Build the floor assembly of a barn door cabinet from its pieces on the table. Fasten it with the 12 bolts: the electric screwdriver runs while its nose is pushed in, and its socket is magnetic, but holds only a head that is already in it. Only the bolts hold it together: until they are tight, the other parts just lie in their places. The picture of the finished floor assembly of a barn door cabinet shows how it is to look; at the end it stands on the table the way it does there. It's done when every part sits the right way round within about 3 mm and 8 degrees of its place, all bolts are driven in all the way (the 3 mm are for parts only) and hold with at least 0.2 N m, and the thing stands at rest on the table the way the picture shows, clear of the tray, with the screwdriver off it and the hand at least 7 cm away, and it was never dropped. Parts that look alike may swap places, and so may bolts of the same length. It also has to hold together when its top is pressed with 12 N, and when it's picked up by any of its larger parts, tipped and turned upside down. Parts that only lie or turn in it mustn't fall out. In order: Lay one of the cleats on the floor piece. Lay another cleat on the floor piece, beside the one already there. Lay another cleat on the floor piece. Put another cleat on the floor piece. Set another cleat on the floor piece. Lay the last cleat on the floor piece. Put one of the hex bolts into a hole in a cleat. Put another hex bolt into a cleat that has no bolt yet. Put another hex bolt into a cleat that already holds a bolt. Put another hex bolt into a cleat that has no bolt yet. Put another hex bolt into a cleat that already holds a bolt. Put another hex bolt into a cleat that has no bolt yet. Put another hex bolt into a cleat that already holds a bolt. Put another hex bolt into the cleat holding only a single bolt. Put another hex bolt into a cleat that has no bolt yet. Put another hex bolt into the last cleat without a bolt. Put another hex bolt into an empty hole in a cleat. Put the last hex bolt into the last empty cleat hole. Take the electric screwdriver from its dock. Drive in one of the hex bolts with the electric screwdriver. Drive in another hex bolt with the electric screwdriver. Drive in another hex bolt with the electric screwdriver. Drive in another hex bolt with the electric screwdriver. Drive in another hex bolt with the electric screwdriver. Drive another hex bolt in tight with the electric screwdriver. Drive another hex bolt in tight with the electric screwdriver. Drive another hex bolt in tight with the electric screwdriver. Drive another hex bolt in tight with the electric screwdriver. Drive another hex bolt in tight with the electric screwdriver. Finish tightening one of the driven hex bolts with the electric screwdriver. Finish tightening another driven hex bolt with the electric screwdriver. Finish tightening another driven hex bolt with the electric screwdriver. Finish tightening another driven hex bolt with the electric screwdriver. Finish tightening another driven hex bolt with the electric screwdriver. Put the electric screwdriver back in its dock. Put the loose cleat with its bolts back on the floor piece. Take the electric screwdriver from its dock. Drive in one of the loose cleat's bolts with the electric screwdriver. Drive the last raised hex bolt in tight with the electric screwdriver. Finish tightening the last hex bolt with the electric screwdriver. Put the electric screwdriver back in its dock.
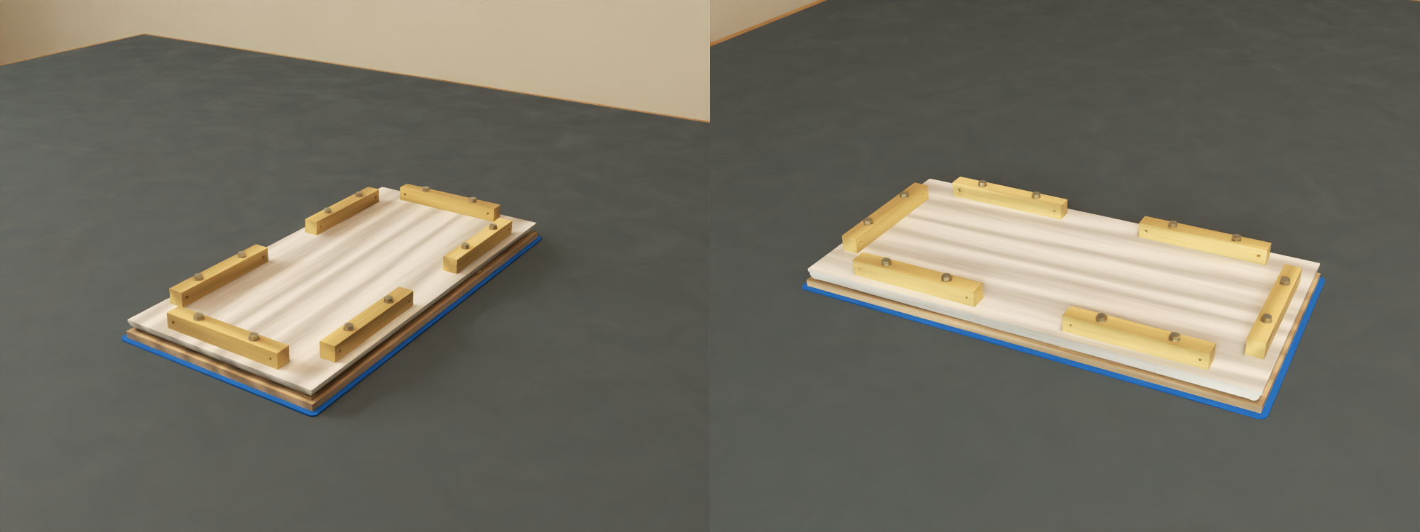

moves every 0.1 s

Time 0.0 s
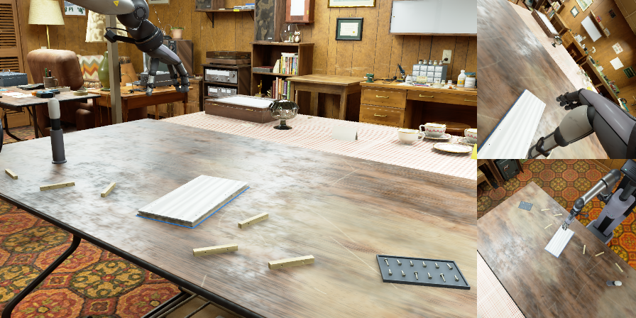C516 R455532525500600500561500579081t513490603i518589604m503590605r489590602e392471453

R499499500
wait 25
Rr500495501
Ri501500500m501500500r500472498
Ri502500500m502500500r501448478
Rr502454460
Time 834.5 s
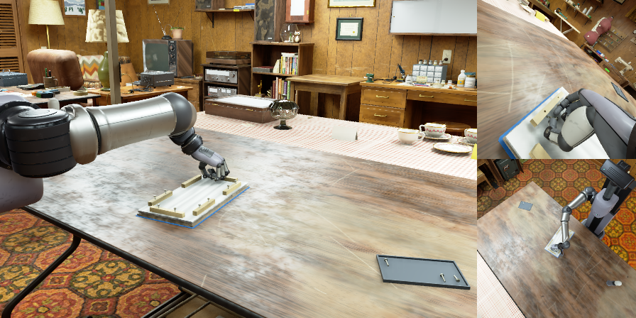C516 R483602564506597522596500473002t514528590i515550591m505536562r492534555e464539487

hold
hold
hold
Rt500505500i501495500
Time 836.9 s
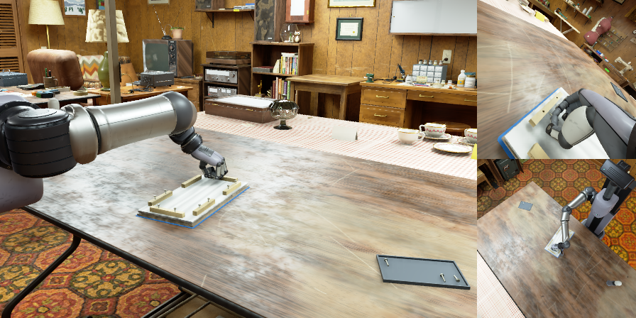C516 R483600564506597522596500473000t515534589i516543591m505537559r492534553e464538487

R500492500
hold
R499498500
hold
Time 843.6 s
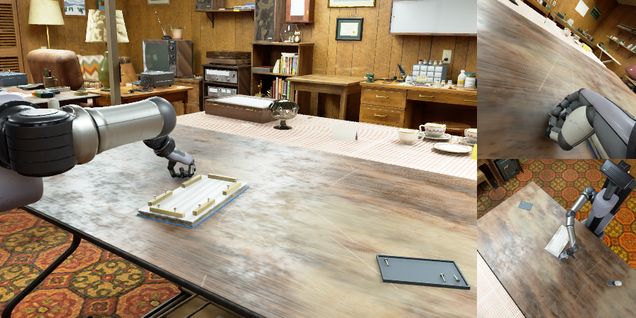C516 R457606581494597523597500525000t515530590i515548592m505536562r492534555e454542493

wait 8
R500497499
R500495499
R501491495
R502489491
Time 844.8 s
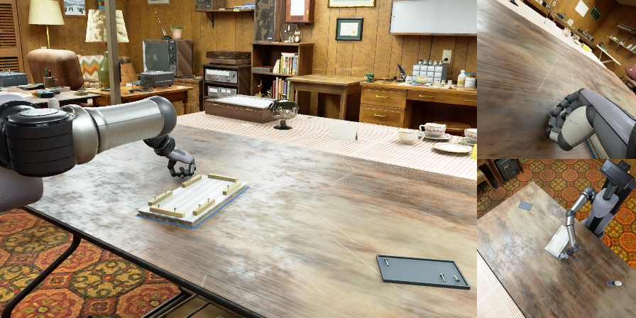C516 R457605581494597523597500525000t515530590i515549592m505537562r492534555e455542493

R502490488
R502492487
hold
R501498494
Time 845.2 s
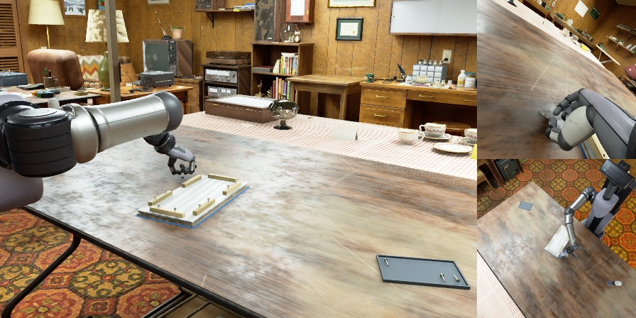C516 R458602577494597523597500525000t515530590i515549592m505537562r492534555e459539491

hold
hold
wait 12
R499499500
R498500502500502500500
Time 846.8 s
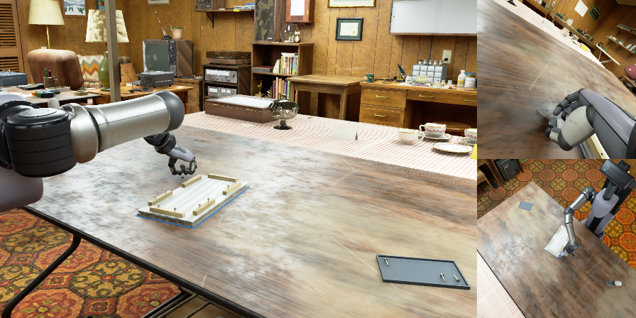C516 R458602576494597523597500525000t515530590i515549592m505537562r492534555e459539490

R498501504500504500500
R497504507500507500500
R496506509500508500500
R496507509500508500500
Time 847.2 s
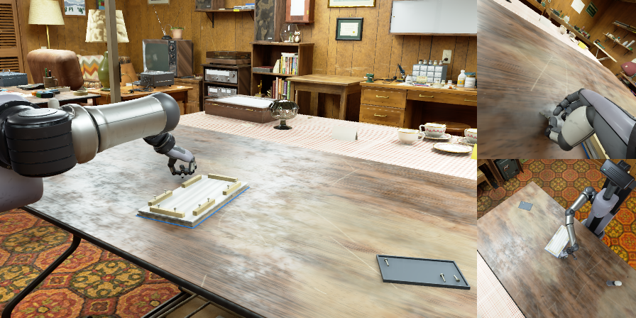C516 R458603578495597523598500521000t515530590i515549592m505537562r492534555e456540493

R496508507
R498507504
R498505502
R500502501
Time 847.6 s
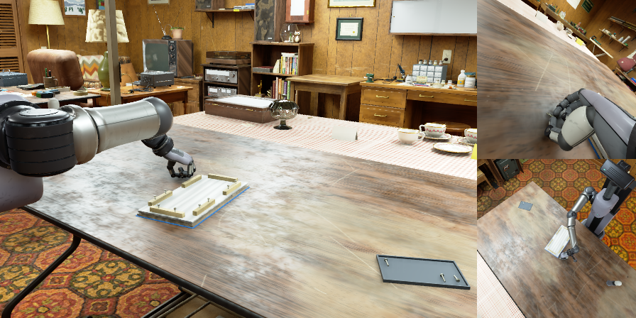C516 R457606580496597523599500515000t515530590i515549592m505537562r492534555e452543495

hold
hold
Rt500502500i500497500
Rt500505500i501495500
hold
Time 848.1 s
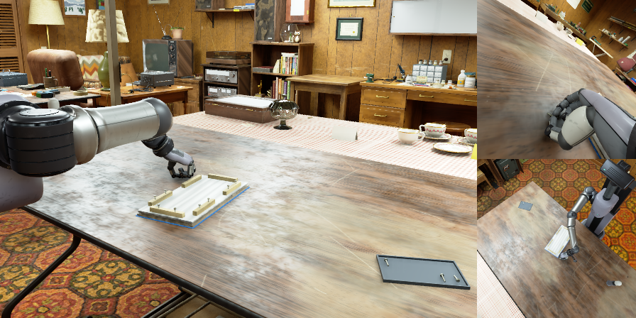C516 R457606581496597523599500515000t515532590i516546592m505537562r492534555e452543495

Rt500504500i501496499
Rt500500499i500498499
Rm500500498r500500499
Rr500500498
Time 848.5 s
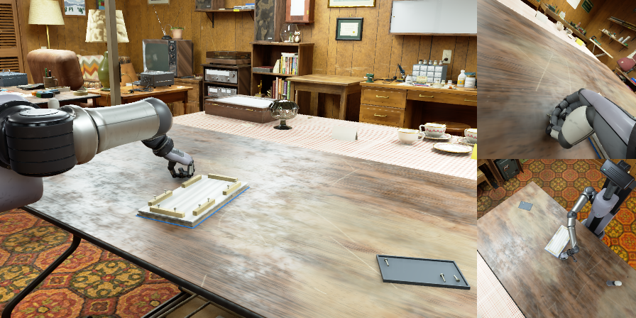C516 R457606581496597523599500515000t514533590i516544592m505537562r492534555e452543495

Rt500501499m500500498
hold
Rm500500499
hold
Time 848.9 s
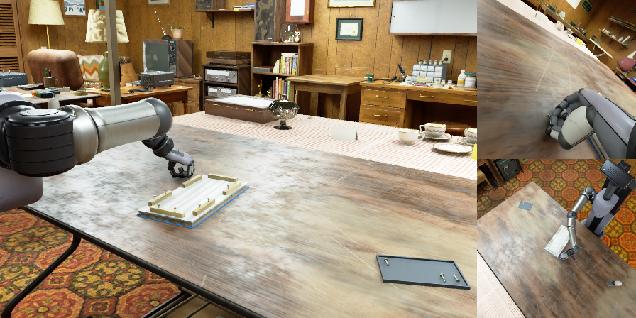C516 R457606581496597523599500515000t514533590i516544592m505537560r492534553e452543495

Rm500500499
hold
hold
hold
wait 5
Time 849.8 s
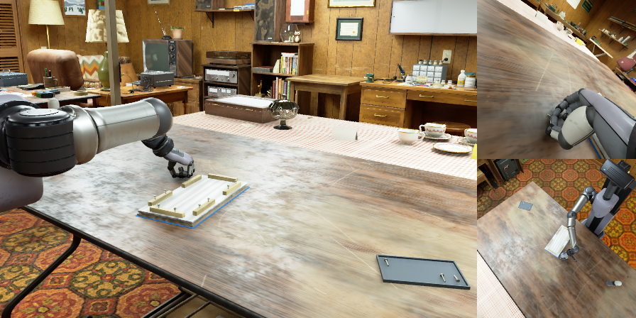C516 R457606581496597523599500515000t514533590i516544592m505537559r492534553e452543495

R499498499
R499495500
R500489500498497499500
R501484500495493499500
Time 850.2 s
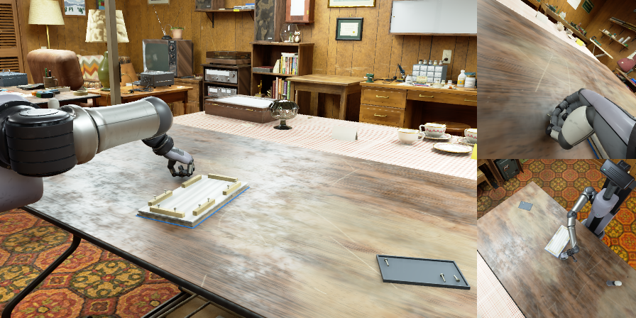C516 R457605581496597522599500516000t514533590i516544592m505537559r492534553e452543495

R502479499492488498500t501501500
R503477498489484498500
R504477496487481496500
R505478495486480495500
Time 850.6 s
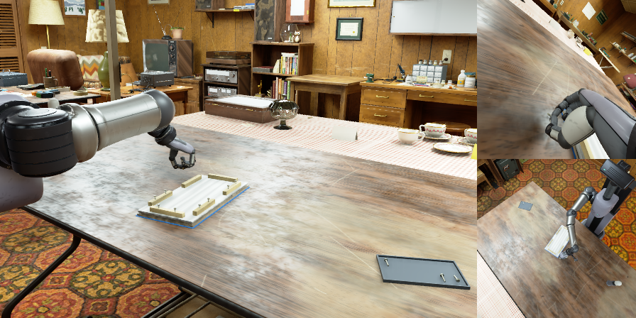C516 R458598579496599510595500532000t515533590i516544592m505537559r492534553e453539494

R506481494486480494500
R506482493486480494500
R507484491486480493500
R508485490486480493500
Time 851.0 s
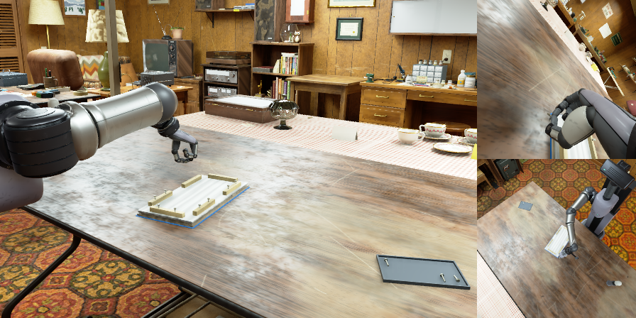C516 R460593577503600494585501552000t515533590i516544592m505537559r492534553e454535493

R509488489487480492500
R509489488487479491500
R508491488488479490500
R508493487489479489500
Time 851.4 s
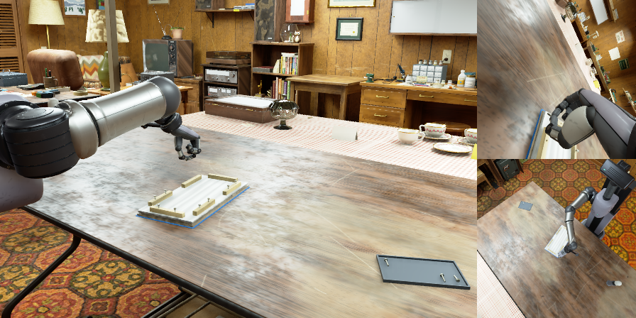C516 R464590573515597483572502570000t515533590i516544592m505537559r492534553e457531491

R508494487490480489500
R508496487490480488500e512493490
R508496487490480488500
R507498488491480487500
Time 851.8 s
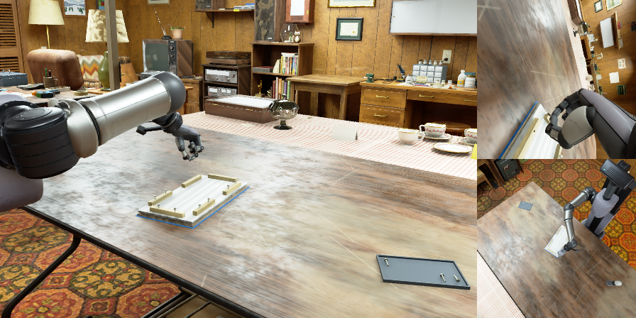C516 R467588568531592477555502584000t515533590i516544592m505537559r492534553e460529488

R506499488492480487500
R506501489493479486500
R505502490493479486500
R505504491494479486500
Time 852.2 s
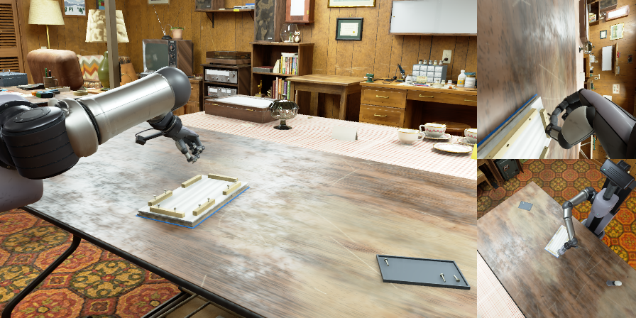C516 R470589565549584479535502594000t515533590i516544592m505537559r492534553e463526485

R503504492495480486500
R502505492496480485500
R500506493497481485500t499501500
R500506495498482486500
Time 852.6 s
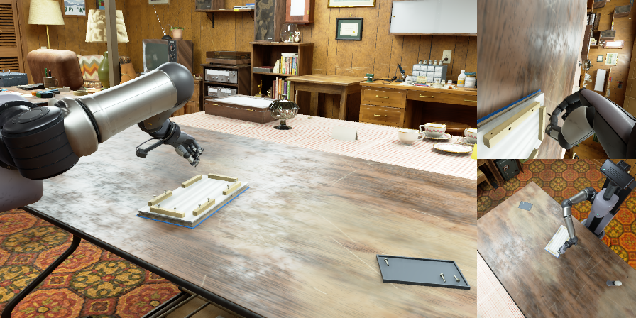C516 R471590563566574488515503599000t515533590i516544592m505537559r492534553e465524482

R499505497499485489500
R499504498499488492500t500501499
R499502498500493495500
hold
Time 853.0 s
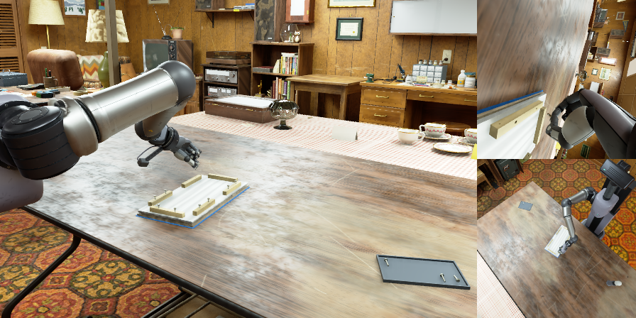C516 R472591563573568496502503600000t514533590i516544592m505537559r492534553e466523481

hold
hold
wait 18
Rt501501500
hold
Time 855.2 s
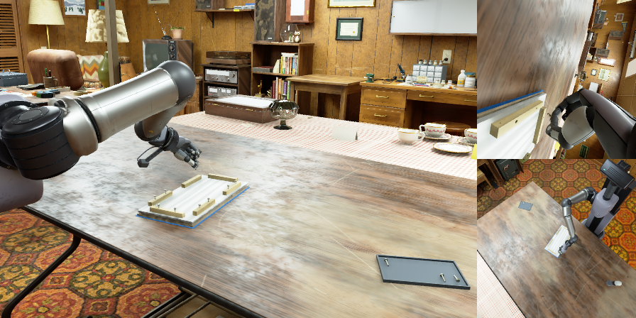C516 R472591563573568497502502600000t514533590i516544592m505537559r492534553e466523481

hold
hold
hold
hold
hold
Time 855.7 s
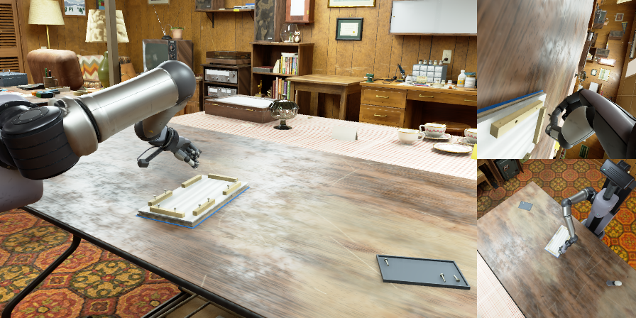C516 R472591563573568497502502600000t515533590i516544592m505537559r492534553e466523481

R499502500501500496500
R498504500502501490500
R497507500503501484500
R496508500504502480500e484513517
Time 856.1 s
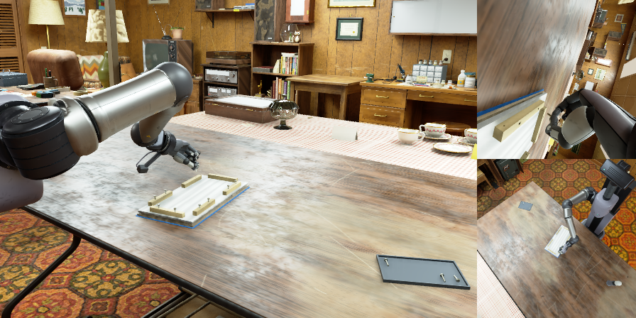C516 R472592563580560497503500600000t515533590i516544592m505537559r492534553e464523483

R496509500504501478500
R496510500503501478500
R496507500502501482500
Rt500501499
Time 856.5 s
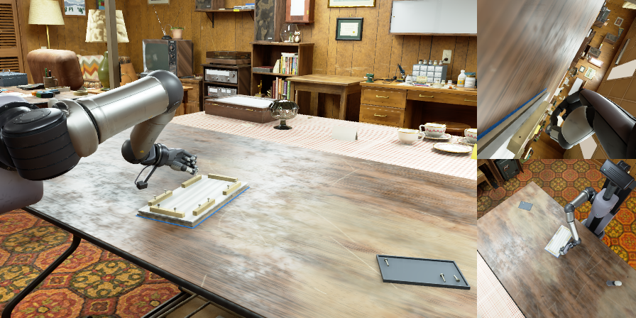C516 R471595563591542498504497600000t515533590i516544592m505537559r492534553e459528489

hold
hold
hold
hold
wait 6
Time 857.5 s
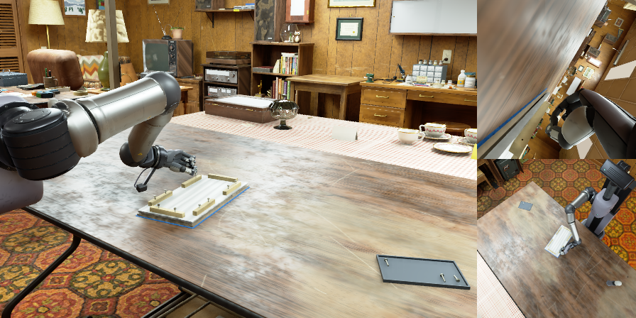C516 R471595563592539497504496600000t515533590i516544592m505537559r492534553e458529490

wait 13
Rt499501500
hold
hold
hold
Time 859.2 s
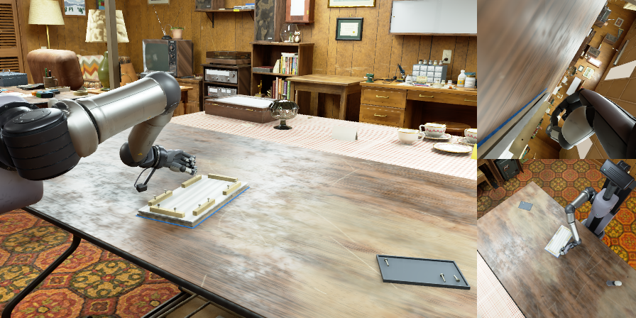C516 R471595563592539497504496600000t514533590i516544592m505537559r492534553e458529490

hold
hold
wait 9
R500500500t501501499
hold
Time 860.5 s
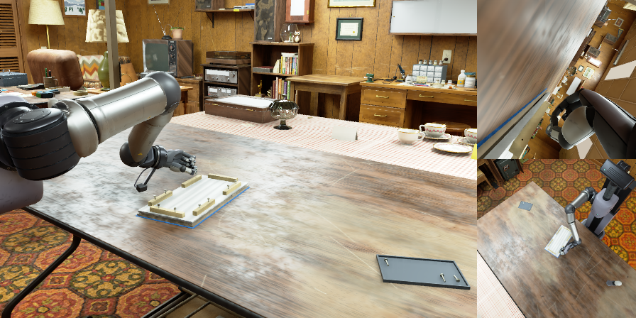C516 R471595563592539497504496600000t514533590i516544592m505537559r492534553e458529490

R501501500
hold
R500501500
hold
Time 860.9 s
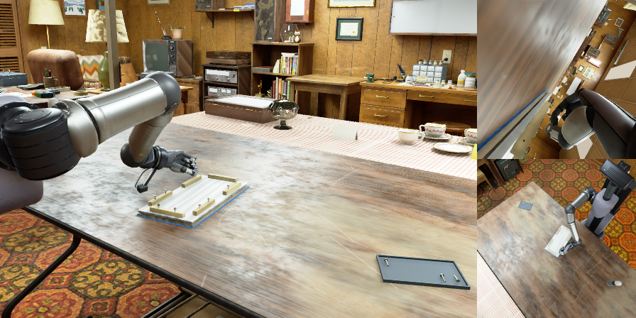C516 R471595563592539497504496600000t515533590i516544592m505537559r492534553e458529490

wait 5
R499500499
R499501499
R499502499
R499502499
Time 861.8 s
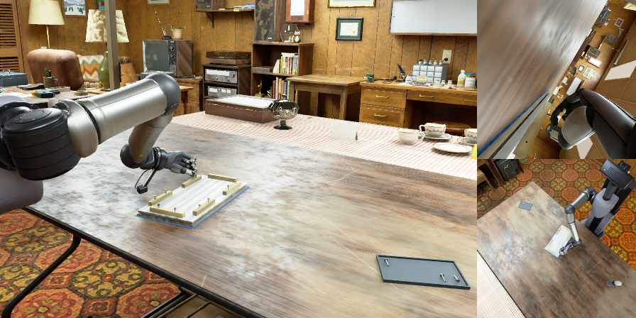C516 R471596563592539497504496600000t515533590i516544592m505537559r492534553e458530490

R499502500t500501500
R499502500
hold
Ri500499499
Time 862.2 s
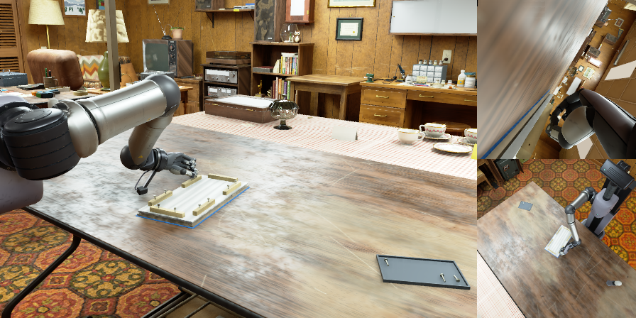C516 R471597563592539497504496600000t515534590i516544592m505537559r492534553e457530490

hold
hold
hold
Rr500500499
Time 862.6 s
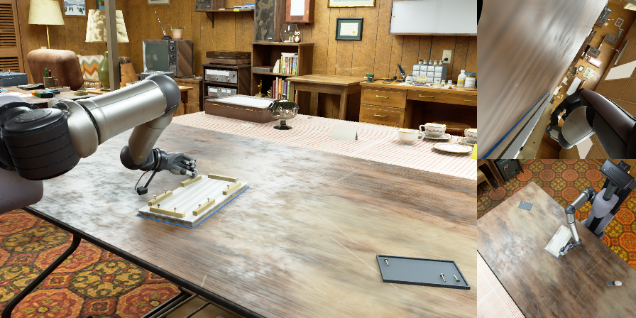C516 R471597563592539498504496600000t515534590i516543591m505537559r492534553e457530490

hold
hold
hold
hold
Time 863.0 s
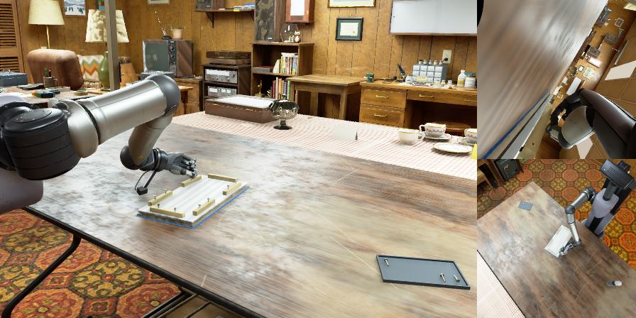C516 R471597563592539497504496600000t515534590i516543591m505537559r492534552e457530490

hold
hold
hold
hold
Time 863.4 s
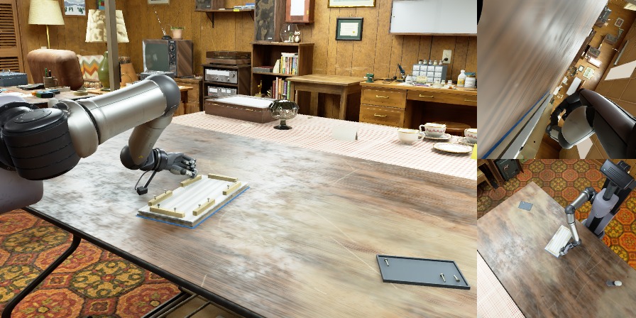C516 R471597563592539498504496600000t515534590i516543591m505537559r492534552e457530490

hold
hold
hold
hold
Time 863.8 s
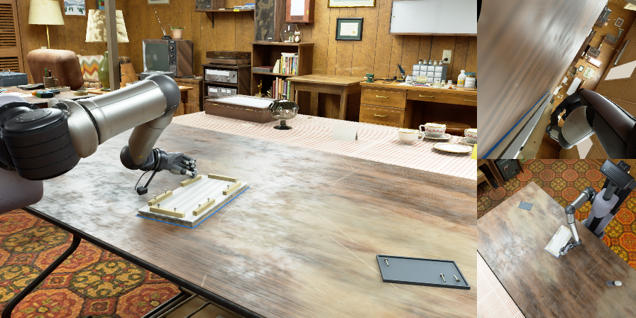C516 R471597563592539497504496600000t515534590i516543591m505537559r492534552e457530490

hold
hold
hold
hold
